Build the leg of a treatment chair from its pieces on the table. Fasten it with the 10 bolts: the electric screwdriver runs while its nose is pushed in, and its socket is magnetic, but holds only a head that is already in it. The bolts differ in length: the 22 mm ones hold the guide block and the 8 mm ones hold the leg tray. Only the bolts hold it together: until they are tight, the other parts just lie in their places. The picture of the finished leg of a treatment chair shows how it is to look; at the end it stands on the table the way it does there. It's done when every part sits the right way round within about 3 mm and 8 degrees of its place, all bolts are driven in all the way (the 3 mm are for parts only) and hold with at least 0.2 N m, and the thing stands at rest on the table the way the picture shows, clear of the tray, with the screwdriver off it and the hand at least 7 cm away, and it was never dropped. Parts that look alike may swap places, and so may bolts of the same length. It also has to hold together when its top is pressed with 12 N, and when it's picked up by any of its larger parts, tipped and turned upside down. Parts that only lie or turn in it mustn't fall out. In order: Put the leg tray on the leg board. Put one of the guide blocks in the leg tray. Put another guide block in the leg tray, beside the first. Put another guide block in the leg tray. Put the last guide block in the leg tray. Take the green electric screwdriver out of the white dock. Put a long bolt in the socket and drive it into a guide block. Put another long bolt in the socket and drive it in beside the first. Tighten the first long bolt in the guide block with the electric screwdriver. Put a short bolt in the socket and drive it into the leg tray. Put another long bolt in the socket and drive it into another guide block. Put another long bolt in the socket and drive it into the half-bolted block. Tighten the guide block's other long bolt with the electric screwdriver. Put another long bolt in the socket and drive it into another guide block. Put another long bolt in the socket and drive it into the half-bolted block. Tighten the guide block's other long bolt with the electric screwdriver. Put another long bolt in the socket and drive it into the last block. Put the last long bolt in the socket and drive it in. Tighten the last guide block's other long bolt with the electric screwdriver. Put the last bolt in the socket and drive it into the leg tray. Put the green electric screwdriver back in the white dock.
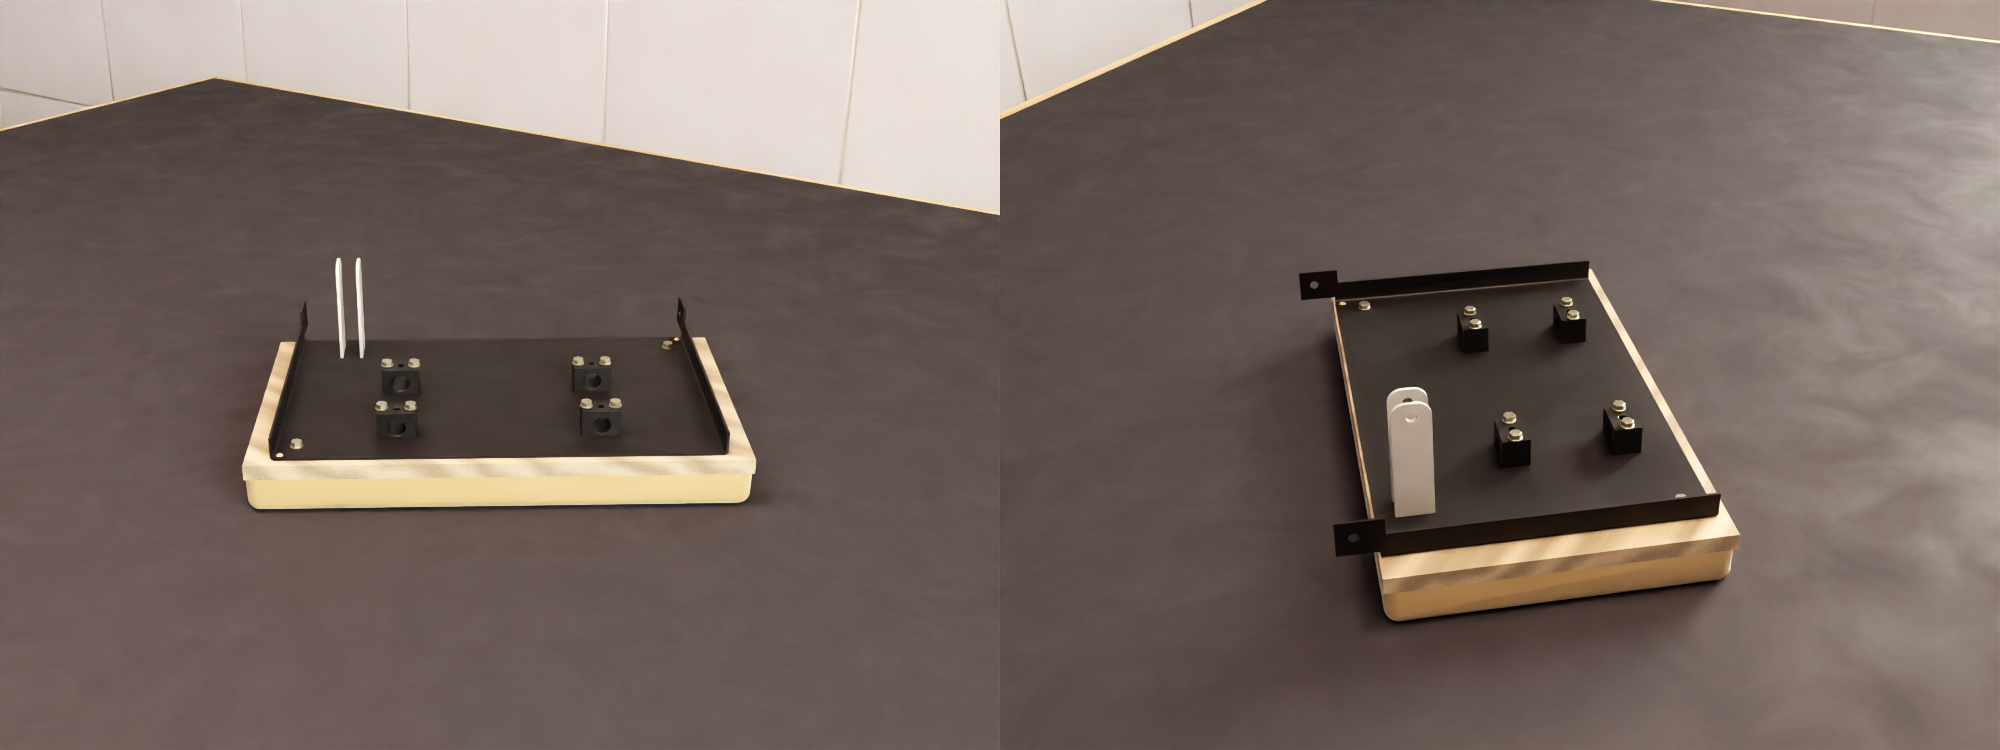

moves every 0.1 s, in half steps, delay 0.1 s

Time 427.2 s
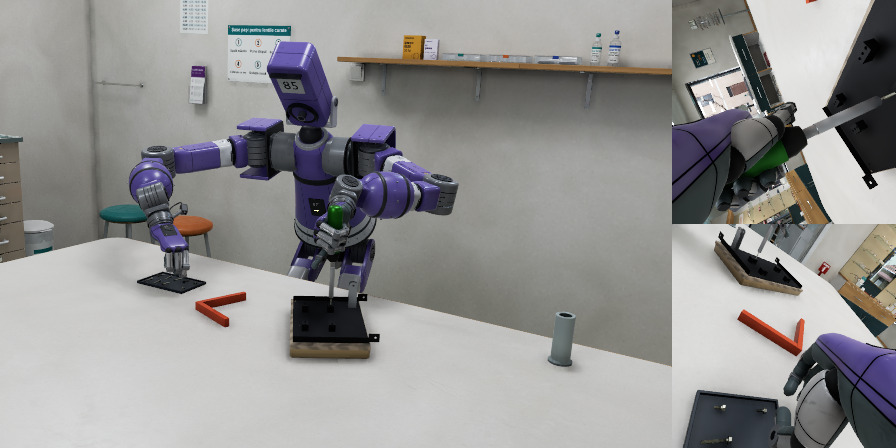C513 R407633648506599491558489419006t517532607i518562608m506544574r490540566e371576741 L510597591550535421586491550000t563403579i521469573m505472562r490475558e569579680

L500510498
L498508498
L498506500
L500506502
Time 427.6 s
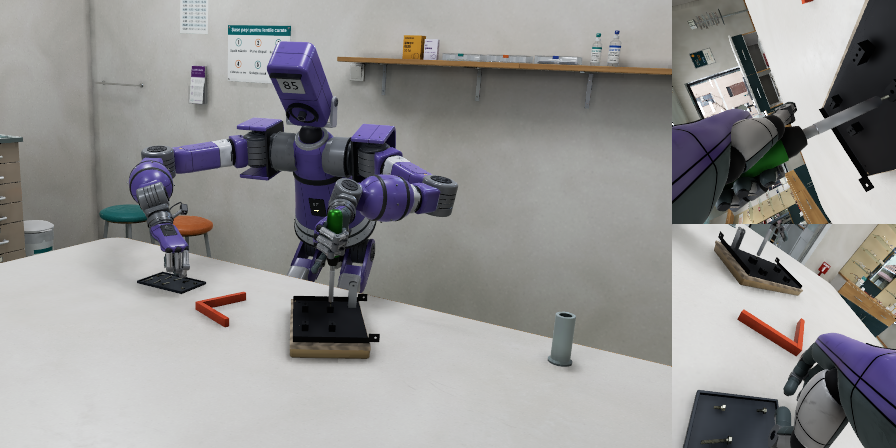C513 R407633648506599491558489419006t517532607i518562608m506544574r490540566e371576741 L510599590550535421586491550000t563403579i521469573m505472562r490475558e569580680

L500506502
hold
L500500500
hold
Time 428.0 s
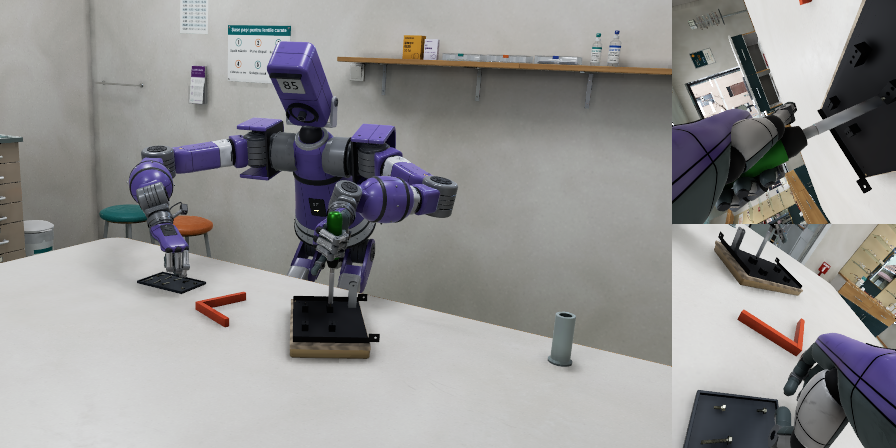C513 R407633648506599491558489419006t517532607i518562608m506544574r490540566e371576741 L510600590550535421586491550000t563403579i521469573m505472561r490475558e569580680

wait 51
L500502500
L500506500
L500510500
L500514502
L500514500
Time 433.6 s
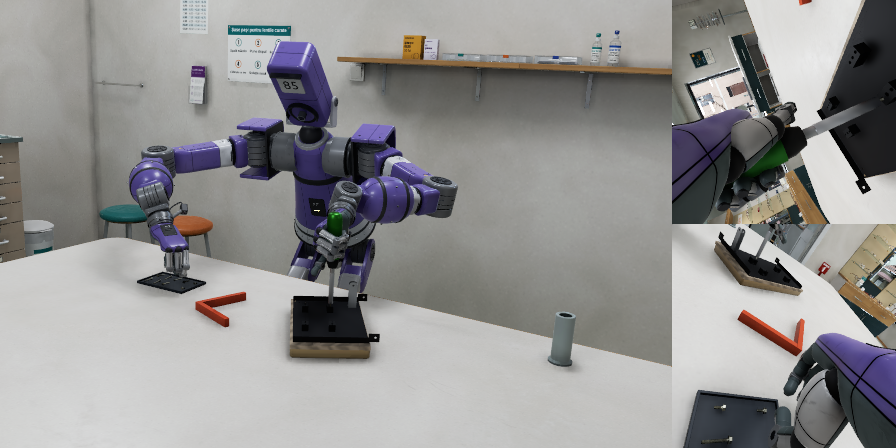C513 R407633648506599491558489419006t517532607i518562608m506544574r490540566e371576741 L510600590549536421586491550000t563403579i521469573m505472561r489475558e569580680

hold
L500510500i500500494
hold
hold
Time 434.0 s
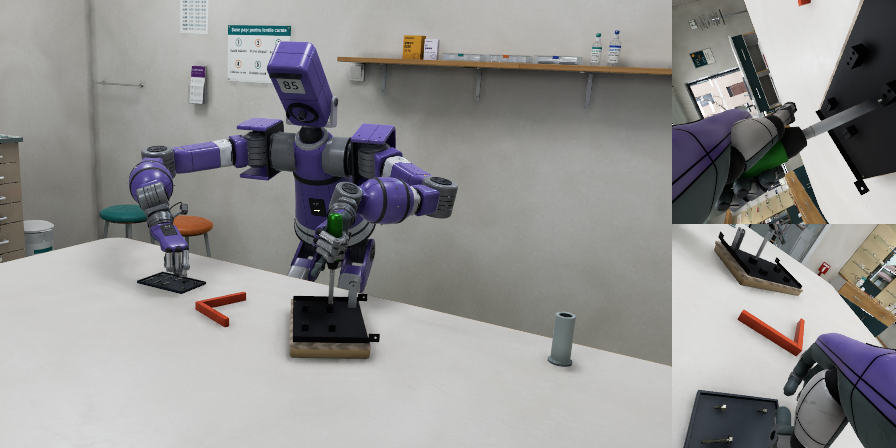C513 R407633648506599491558489419006t517532607i518562608m506544574r490540566e371576741 L510601590549536421586491550000t563403579i521469573m505472561r489475558e569580680

hold
hold
hold
hold
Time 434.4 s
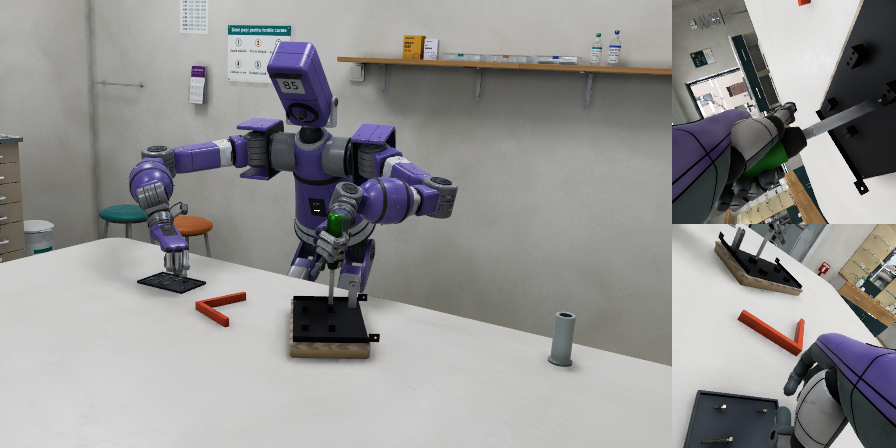C513 R407633648506599491558489419006t517532607i518562608m506544574r490540566e371576741 L510601590549536421586491550000t563403579i521469573m505472561r489475558e569580680

hold
hold
hold
hold
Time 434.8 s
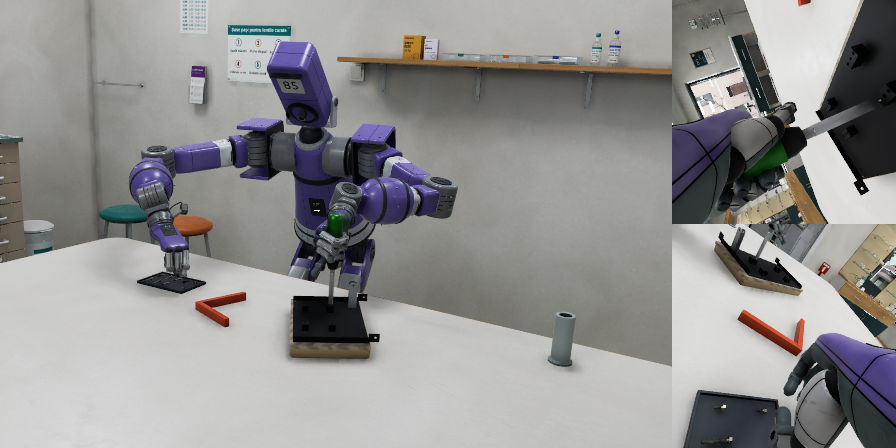C513 R407633648506599491558489419006t517532607i518562608m506544574r490540566e371576741 L510601590549536421586491550000t563403579i521469573m505472561r489475558e569580680

hold
hold
hold
hold
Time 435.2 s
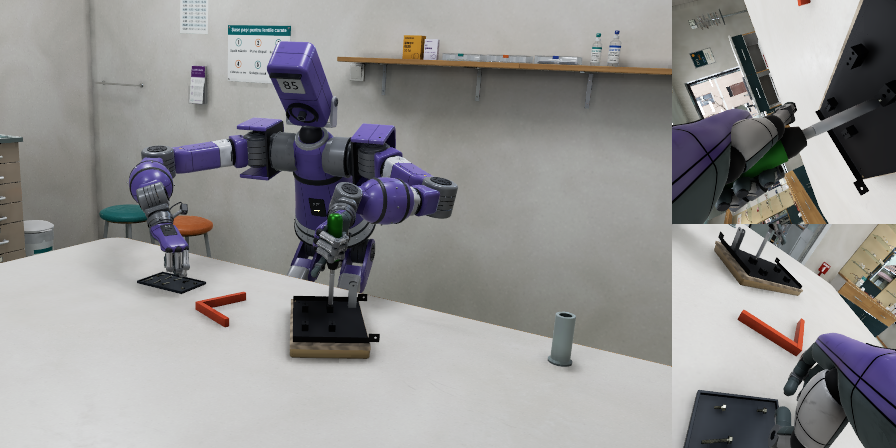C513 R407633648506599491558489419006t517532607i518562608m506544574r490540566e371576741 L510601590549536421586491550000t563403579i521469573m505472561r489475558e569580680

hold
hold
hold
hold
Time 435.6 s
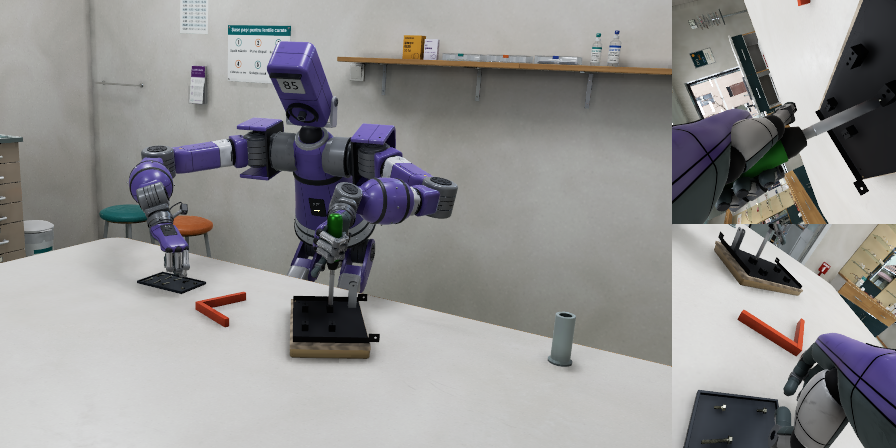C513 R407633648506599491558489419006t517532607i518562608m506544574r490540566e371576741 L510601590549536421586491550000t563403579i521469573m505472561r489475558e569581680

hold
hold
hold
hold
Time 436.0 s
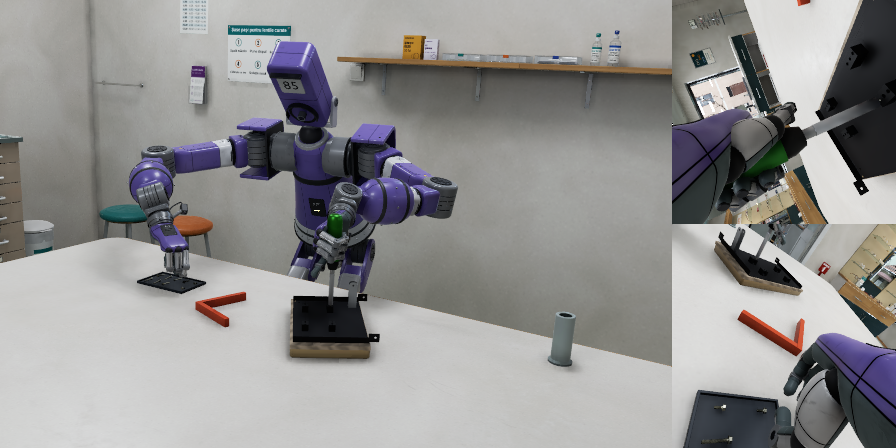C513 R407633648506599491558489419006t517532607i518562608m506544574r490540566e371576741 L510601590549536421586491550000t563403579i521469573m505472561r489475558e569581680

hold
hold
hold
hold
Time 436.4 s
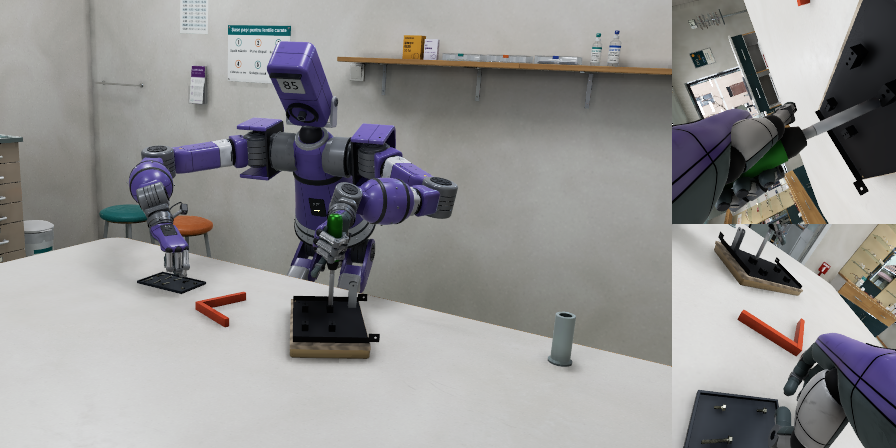C513 R407633648506599491558489419006t517532607i518562608m506544574r490540566e371576741 L510601590549536421586491550000t563403579i521469573m505472561r489475558e569581680

hold
hold
hold
hold
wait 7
